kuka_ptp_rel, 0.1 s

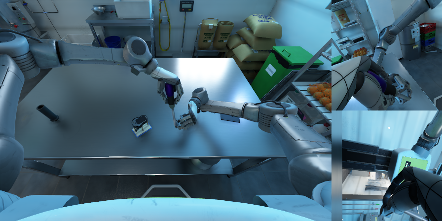R joints 53 39 -83 71 -23 99 -1, 440 -50 131, -39 88 -29, -88 -25 41, 0, tips 19 47 122, 20 57 124, 7 47 72, -11 45 64. L joints 85 49 -90 97 -43 45 136, 491 -23 258, -31 -11 -95, -3 99 -11, 20, tips 16 -33 133, 26 -70 135, 6 -67 134, -12 -46 60. Torso joints 722. Base. Head 0 52. Camera 132 0 653, 61 0 -79, 0 -100 0

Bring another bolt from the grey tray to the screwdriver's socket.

R: GRIP(0.3)
L: PTP_REL {A1 0.00, A2 0.04, A3 0.02, A4 -0.02, A5 0.03, A6 0.06, A7 -0.03}
L: GRIP(4.7)
